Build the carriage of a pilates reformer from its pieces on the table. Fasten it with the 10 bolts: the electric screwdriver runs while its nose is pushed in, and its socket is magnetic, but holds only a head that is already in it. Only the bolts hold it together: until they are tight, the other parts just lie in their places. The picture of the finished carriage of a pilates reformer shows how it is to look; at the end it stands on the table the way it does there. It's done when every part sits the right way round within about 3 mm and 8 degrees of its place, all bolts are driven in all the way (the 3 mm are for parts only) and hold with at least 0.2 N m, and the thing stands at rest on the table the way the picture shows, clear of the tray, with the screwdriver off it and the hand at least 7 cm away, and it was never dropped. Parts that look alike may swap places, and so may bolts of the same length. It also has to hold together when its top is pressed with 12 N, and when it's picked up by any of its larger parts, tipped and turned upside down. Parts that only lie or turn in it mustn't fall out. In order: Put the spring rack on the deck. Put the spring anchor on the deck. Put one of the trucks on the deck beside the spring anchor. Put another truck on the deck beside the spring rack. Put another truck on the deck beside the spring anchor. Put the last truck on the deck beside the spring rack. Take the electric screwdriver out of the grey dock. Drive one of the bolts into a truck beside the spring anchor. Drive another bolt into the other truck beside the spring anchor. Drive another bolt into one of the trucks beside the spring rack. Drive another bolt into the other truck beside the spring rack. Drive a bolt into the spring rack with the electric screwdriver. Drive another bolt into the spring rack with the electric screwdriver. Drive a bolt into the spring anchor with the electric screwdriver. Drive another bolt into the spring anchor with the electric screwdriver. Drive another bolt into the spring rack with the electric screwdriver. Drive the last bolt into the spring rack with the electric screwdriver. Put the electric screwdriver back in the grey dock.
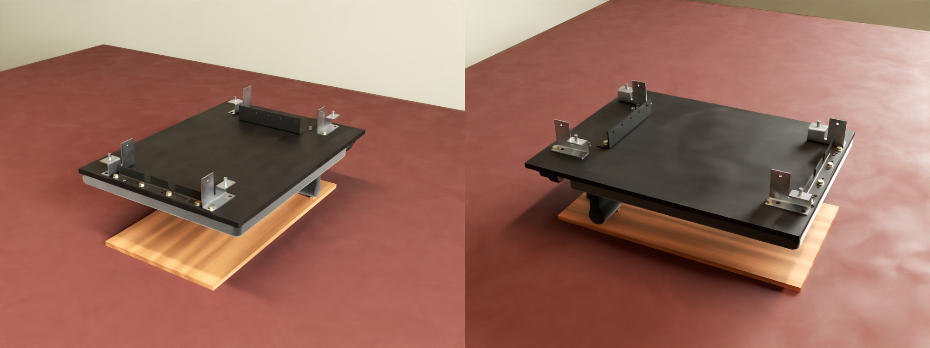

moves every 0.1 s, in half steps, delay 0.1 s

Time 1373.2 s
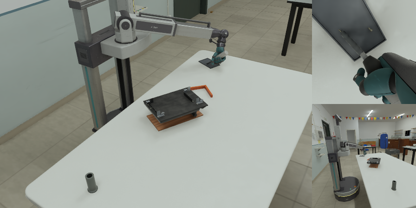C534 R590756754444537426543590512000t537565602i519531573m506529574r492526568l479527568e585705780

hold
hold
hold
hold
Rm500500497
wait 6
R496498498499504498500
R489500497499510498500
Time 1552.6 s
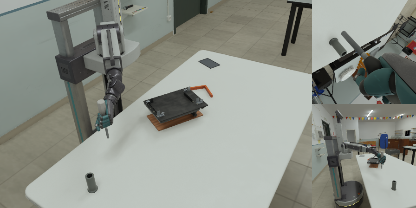C534 R415706517421519442560541431000t536566601i519532574m506529574r491526568l479527568e435679588

R470494420500504500500
R463502408500506500500
R463516404502506499500m500499498r501502487
R464528405501506497500
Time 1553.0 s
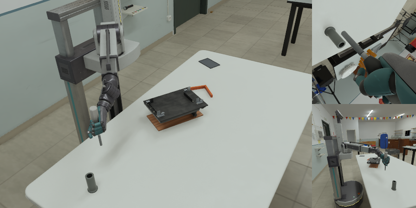C534 R408705501419518445557541429000t536566601i519532574m506529574r491526568l479527568e431679572

R469534419499504498500m499499498
R473536433500504500500
R482532453
R489526469
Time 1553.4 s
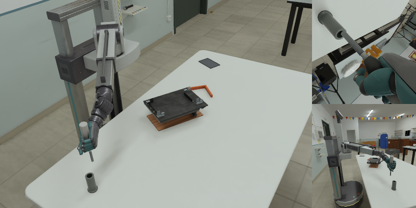C534 R401712484416519449554541427000t536566601i519532574m505528574r492526568l479527568e427685553

R495514487t498503499
Rm500500498
R503498501r500502486
hold
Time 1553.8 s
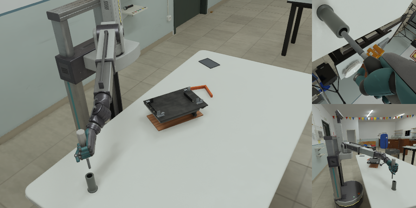C534 R399716479416518449554541426000t536565602i519532574m505528574r492526568l479527568e425688549

hold
Rm500500499
Rt498504498
hold
hold
Rr500501486
hold
Rm501500498
hold
hold
Rl503501487
hold
Rt498504497
hold
Ri500498493
Rm500501499
hold
hold
Rm499500498
hold
Rt498503499
hold
Ri501499493r500502487
hold
hold
Rm501499499
hold
Ri501499494
Rm500500498
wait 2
R502500492t498504498
R501502478
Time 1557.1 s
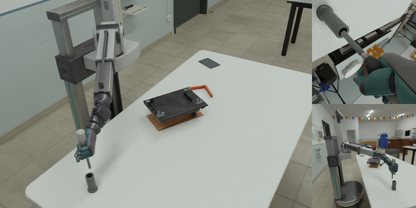C534 R399716479416518449554541427000t536565602i519531574m506529574r492526568l479527568e425688549

R500516472
R501534474
R502550483
R503560494
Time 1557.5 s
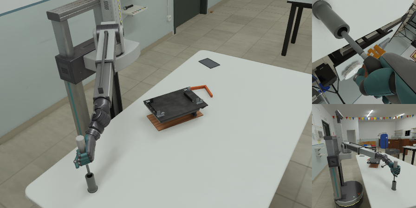C534 R398721474416518449554541426000t536565602i519531574m506529574r492526568l479527568e425692544

R503558501
R503552501
R503540501
R503528501
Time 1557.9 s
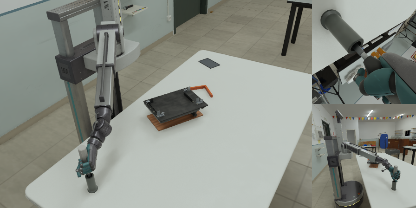C534 R398734473416518449554541426000t536565602i519531574m506529574r492526568l479527568e425703542

R503514501
hold
hold
hold
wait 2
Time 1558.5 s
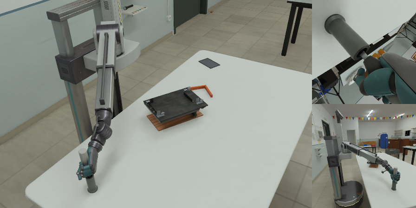C534 R398737473416518449554541427000t536565602i519531574m505529574r492526568l479527568e425706542

hold
Ri500499494
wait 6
Rm499500499
hold
hold
hold
hold
R501502502m501500498
R502506503502502499500
R501508502
R503508501
R501510502
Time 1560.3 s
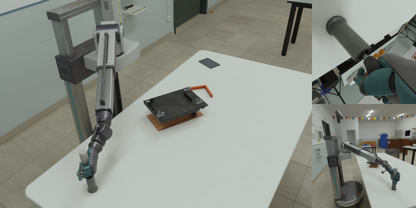C534 R398738473416519449553541426000t536565602i519531574m506529574r492526568l479527568e425707542

R503510501t498505497i501499494
R503508501
R503508501
R501508502
